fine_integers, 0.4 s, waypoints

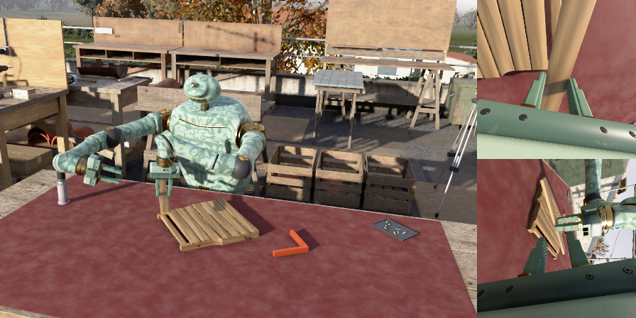R 627 -104 162, -48 84 -26, -12 23 97, 32. L 571 75 114, 2 -9 -100, 67 -74 8, 34. Base. Camera 1847 1083 826, -83 -45 -33, -48 88 3
62651,-10407,16153,5733,-21947,-16826,3169,57095,7507,11396,28499,10988,-245,3388,0,0,0

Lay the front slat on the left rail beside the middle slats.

62794,-11368,16236,5809,-21919,-16781,3169,62529,14461,8589,28793,14149,-879,2396,-2,-4,-6
